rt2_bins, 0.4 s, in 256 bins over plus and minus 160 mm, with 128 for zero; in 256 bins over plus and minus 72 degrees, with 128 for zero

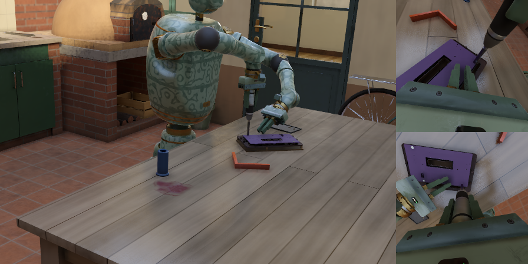R 430 -98 174, 0 -1 -100, -42 -91 1, 31. L 478 -64 62, -22 -79 -57, -96 28 0, 12. Base. Camera 1324 -1947 692, -50 81 -30, 84 54 5

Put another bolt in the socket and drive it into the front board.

0 128 128 130 128 128 128 206 127 128 121 128 128 128 228 128 128 128
